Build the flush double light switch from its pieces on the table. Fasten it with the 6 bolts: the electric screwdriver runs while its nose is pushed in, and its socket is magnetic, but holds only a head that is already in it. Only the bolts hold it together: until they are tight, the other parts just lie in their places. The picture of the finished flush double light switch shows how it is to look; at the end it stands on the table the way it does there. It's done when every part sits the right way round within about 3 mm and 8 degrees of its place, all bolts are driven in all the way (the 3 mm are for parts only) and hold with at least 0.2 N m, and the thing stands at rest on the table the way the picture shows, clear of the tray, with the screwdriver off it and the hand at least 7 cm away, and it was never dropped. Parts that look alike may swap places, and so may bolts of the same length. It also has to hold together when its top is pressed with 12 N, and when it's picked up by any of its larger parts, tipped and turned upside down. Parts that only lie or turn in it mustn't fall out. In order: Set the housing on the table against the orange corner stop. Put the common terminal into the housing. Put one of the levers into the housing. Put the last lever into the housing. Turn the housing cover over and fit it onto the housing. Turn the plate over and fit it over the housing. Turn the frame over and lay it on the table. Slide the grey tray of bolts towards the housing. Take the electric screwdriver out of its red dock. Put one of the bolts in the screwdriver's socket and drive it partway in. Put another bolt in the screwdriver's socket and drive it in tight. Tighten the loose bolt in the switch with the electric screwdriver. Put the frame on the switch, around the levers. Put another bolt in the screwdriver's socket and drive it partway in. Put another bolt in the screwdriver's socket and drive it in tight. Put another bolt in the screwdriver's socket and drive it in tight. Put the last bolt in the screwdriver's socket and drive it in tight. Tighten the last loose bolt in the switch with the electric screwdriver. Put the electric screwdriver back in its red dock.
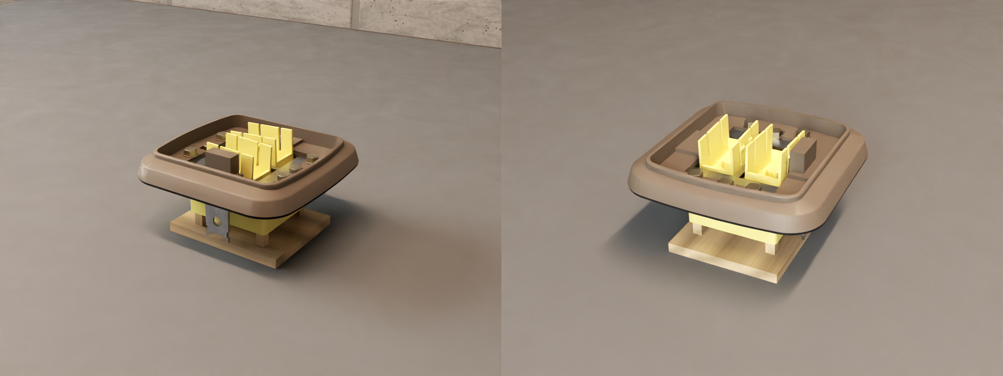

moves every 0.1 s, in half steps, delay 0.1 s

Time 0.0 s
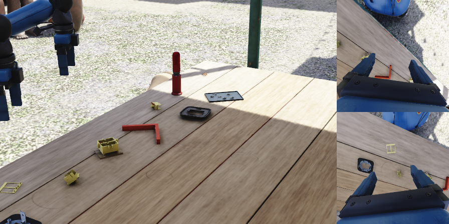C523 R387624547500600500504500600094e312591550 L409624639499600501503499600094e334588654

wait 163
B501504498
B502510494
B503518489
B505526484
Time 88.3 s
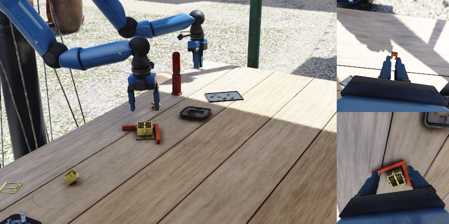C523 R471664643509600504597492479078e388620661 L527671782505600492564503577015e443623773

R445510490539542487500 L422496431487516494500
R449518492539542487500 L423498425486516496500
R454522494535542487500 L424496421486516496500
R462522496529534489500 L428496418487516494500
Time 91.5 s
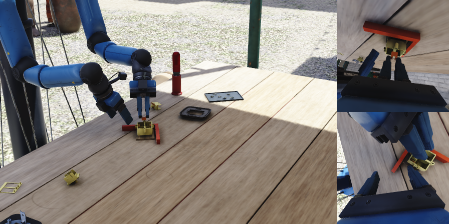C523 R453671640534587536573500431078e366629661 L473667632504570429600502508015e423626738

L500500500
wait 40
L500500500
hold
L501502498
L501504498
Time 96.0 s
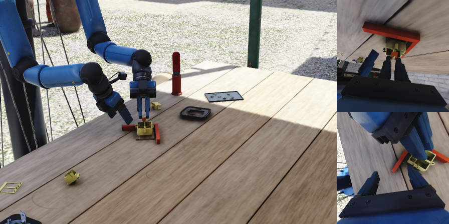C523 R453671640534587536573500431078e366629661 L474667632504570429600502508015e423626738

L500504500502502501500
L500504500
L500506500
L499506502
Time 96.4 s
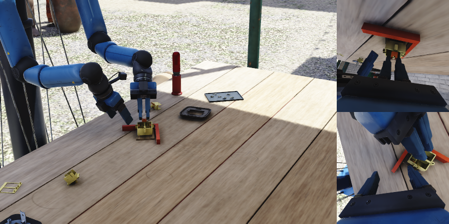C523 R453671640534587536573500431078e366629661 L474669632503571430600502507015e423626737

L499504502
hold
hold
hold
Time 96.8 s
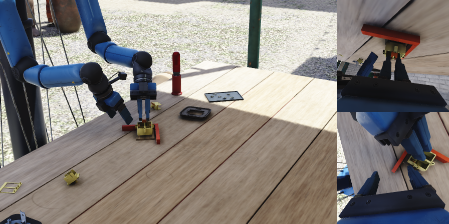C523 R453671640534587536573500431078e366629661 L474669632503571430600502507015e423626737

L499500502
hold
L499500502
hold
L502500501
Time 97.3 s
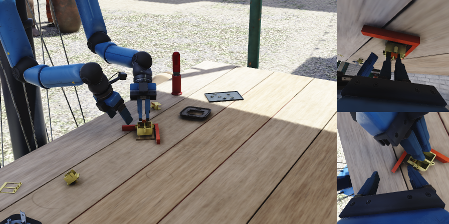C523 R453671640534587536573500431078e366629661 L474669632503571430600502507015e423626738

hold
L501500498
hold
hold
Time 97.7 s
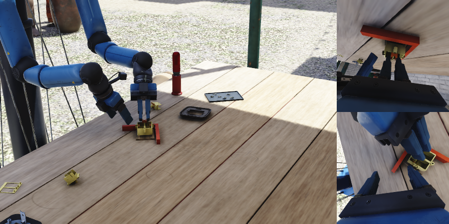C523 R453671640534587536573500431078e366629661 L474670632503571430600502507015e423626737

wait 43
L500500500
L500502500503500499500
L502504501
L502504501502500501500
L499504502502500501500
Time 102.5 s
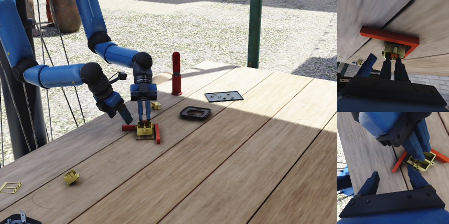C523 R453671640534587536573500431078e366629661 L474670632504572431600502507015e424626737

L499504502
hold
L500502500
hold
L498504499
hold
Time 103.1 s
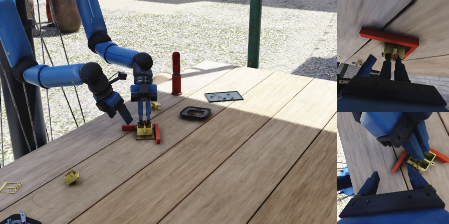C523 R453671640534587536573499432078e366629661 L474671632504572431600502507015e424626737

L498504499502502501500
hold
L497504501
hold
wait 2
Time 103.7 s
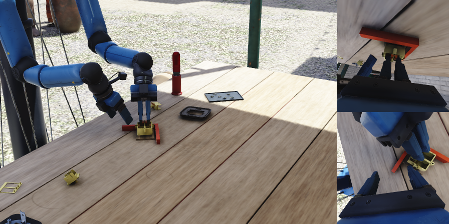C523 R453671640534587536573500432078e366629661 L474671632503573431600501506015e424625737

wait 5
L500500500
hold
hold
hold
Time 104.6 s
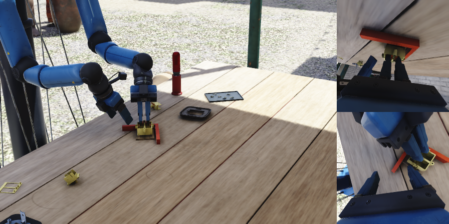C523 R453671640534587536573500431078e366629661 L474672632503573432600502506015e424625737

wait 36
L500502500
hold
L500502500
L499504502
hold
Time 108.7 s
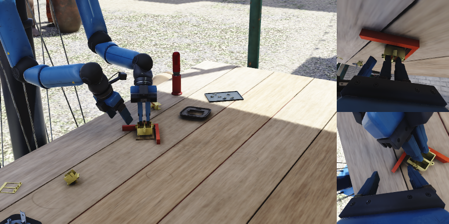C523 R453671640534587536573500431078e366629661 L474672632503573432600502506015e424625737

L500504500
hold
hold
hold
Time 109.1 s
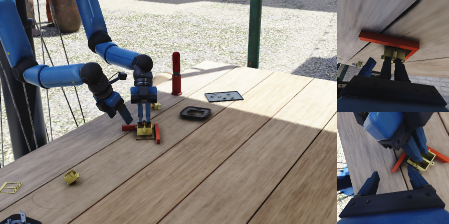C523 R453671640534587536573500431078e366629661 L474673632503573432600502506015e424625736

L499500502498500499500
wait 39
L500500500500500500515
L500500500500500500506
L500498500
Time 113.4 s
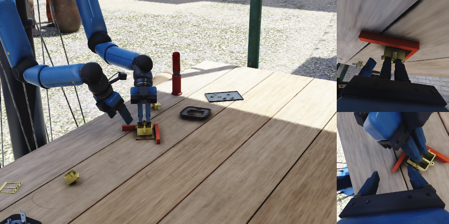C523 R453671640534587536573500431078e366629661 L474673632503572431600502506015e424626737

hold
hold
L500500500
hold
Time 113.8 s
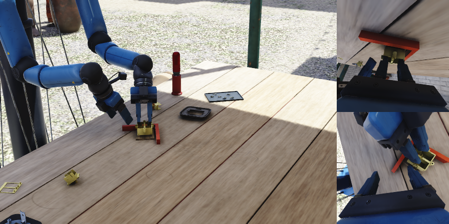C523 R453671640534587536573500431078e366629661 L474673632503572431600502506028e424626737

hold
hold
hold
hold
L498496504
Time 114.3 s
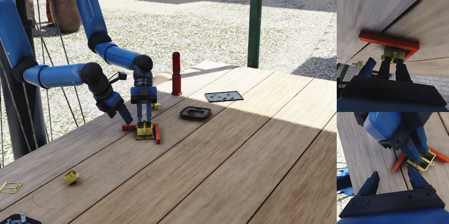C523 R453671640534587536573500431078e366629661 L474673632503572431600502506021e424626737

L498490508
L500484515
L500478520
L500478520
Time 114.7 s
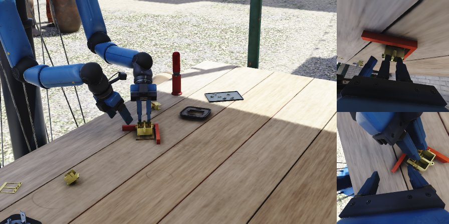C523 R453671640534587536573500432078e366629661 L474670635503572431600502506021e423627739

L499480517
L497486512
hold
hold
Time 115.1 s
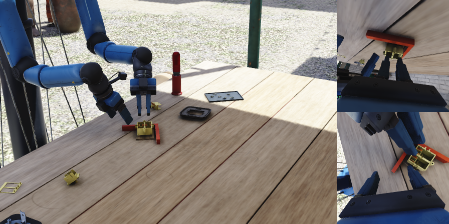C523 R453671640534587536573500432078e366629661 L473667638503572431600502506021e422628741

hold
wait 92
L503498499
L508490497
R500498500500500500478 L518480491
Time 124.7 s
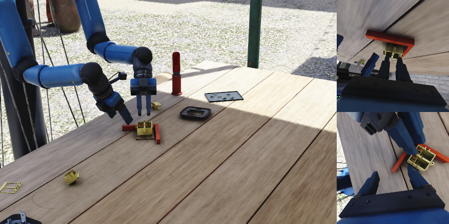C523 R453671640534587536573500431078e366629661 L474667638503572431600502506021e422628741

R501498503 L532464479
R505496509500502500500 L545448470
R511490523500504500500 L556436464
R518484542500508500500 L561428462
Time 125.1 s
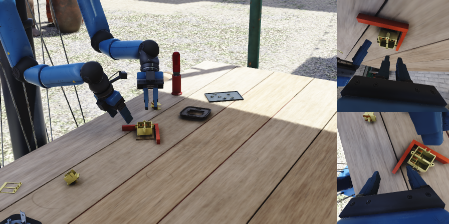C523 R454670642535587535572500430059e366630662 L484656632503572431600502506021e430622733

R528480564501512498500 L561422462
R536476579501514498500 L557424462
R542478590501516498500 L552434464
R543486593503518497500 L544448472
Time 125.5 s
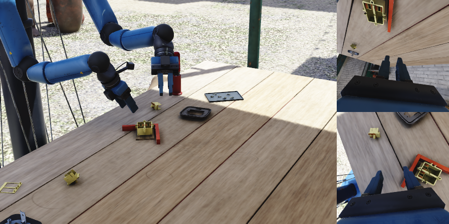C523 R461666656539587532565499424056e365630666 L495641624503572431600502506021e439614724

R545496593503518497500 L530466483
R546502592502516496500 L516480490
R541506583501516498500
R535508571503514499500
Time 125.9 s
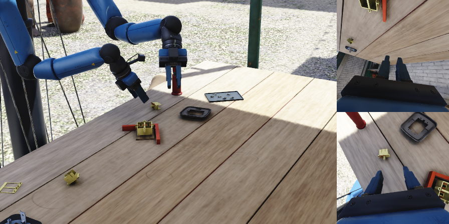C523 R471665677544585528554499416056e367630671 L501634620503572431600502506021e445607719

R524506553503508499500 L499500502
R514506533501506498500
R507502514
hold
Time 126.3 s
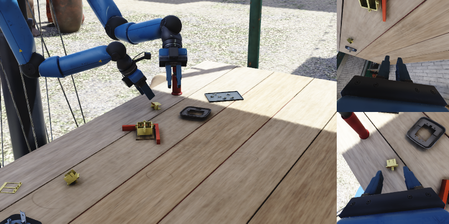C523 R475667687547585525549499413056e369630674 L501635621503572431600502506021e445606719

R500500500
hold
hold
hold
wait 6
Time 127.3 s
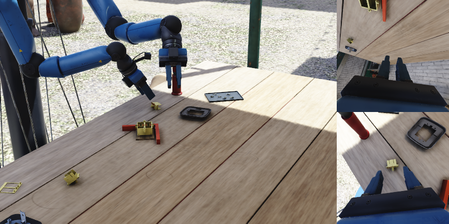C523 R476667687547585525549499413056e369630674 L501635621503572431600502506021e445607719

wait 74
R501504503
R503510503
R507522508
R513534515
R517538516
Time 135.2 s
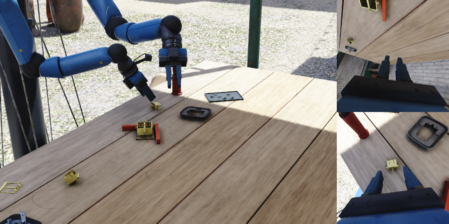C523 R476669688547585525549499413056e370630675 L501635620503572431600502506021e445606719

R518536513
R517532510
R513526510
R508518506
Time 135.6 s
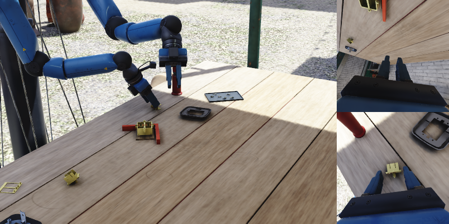C523 R480678691547585525549499413056e373628675 L501635621503572431600502506021e445607719

R505512503
R504506502
R502502501
hold
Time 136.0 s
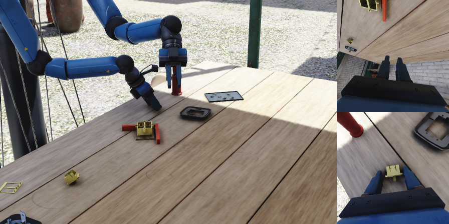C523 R482681692547585525549499413056e375628676 L501635621503572431600502506021e445606719

hold
R500500500500500500460
R500500500500500500460
R500498500500500500460
hold
R498500499500500500460
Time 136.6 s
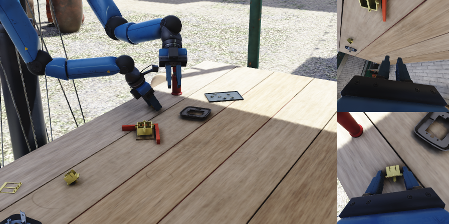C523 R482681692547585525549499413045e375628676 L501635621503572431600502506021e445606719

R498500499500500500490
R500498500500500500490
R500492500500500500490
R500484500
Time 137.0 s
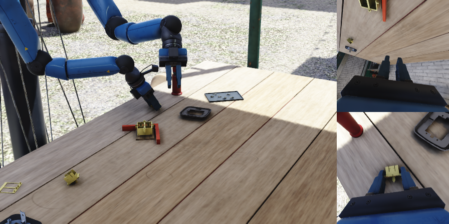C523 R482681692547585525549499413043e375628676 L501635621503572431600502506021e445606719

R498472499
R498460499
R500458500
R502466501
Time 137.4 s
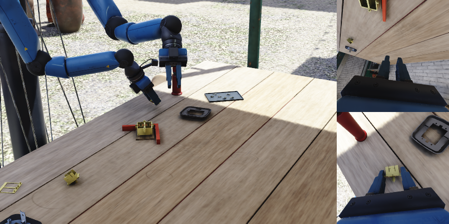C523 R482674692547585525549499413043e374628676 L501635620503572431600502506021e445606719

R502478501
R500490500
R500496500
hold
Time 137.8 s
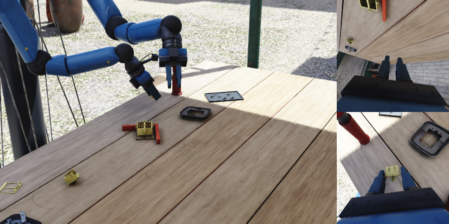C523 R482670692547585525549499413043e375628676 L501635621503572431600502506021e445606719

hold
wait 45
R497496497501498498500 L497498505501500503511
R492490488501496494500 L495498515500498509500
R490478473503492488500 L489496534501496518500
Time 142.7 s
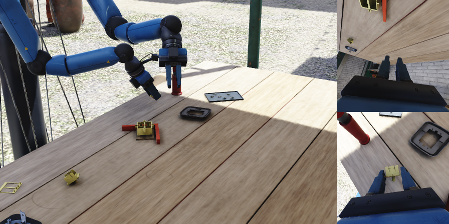C523 R482669691547584526549499413043e375628675 L501634621502573431600502506021e446607719

R490460460506488478500 L482494558499492530500
R489444447508482468500 L476492579499488541500
R489434438511476461500 L469488596500488548500
R493428433514472456500 L467486604501488551500
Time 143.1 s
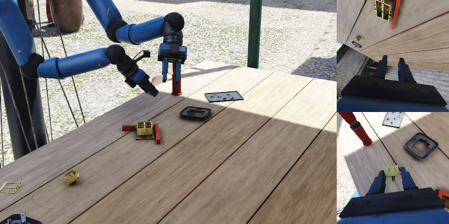C523 R480661683557575534557494418043e368630672 L497633633491572431596524512032e445612726

R498424433513470453500 L467488604500486553500
R504426440513470453500 L469488600500486553500
R510430450513472453500 L474488594501488551500
R513440462510476459500 L478488580500490544500
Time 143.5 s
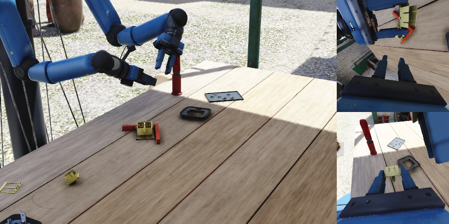C523 R479645668568548555570480431043e366630666 L490630656473564428578558522032e443619739

R514456475508482468500 L482488558500494533500
R511472485507488481500 L488492536499496522500
R507488494504494491500 L494496517499498511500
R503496499
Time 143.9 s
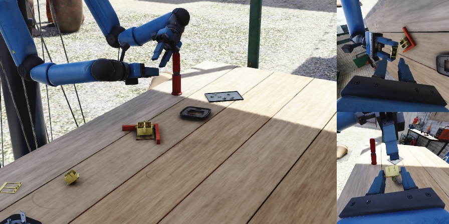C523 R482635662569527567573467440043e372628660 L486628669462556426560576526032e441622746

hold
hold
hold
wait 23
L497504497
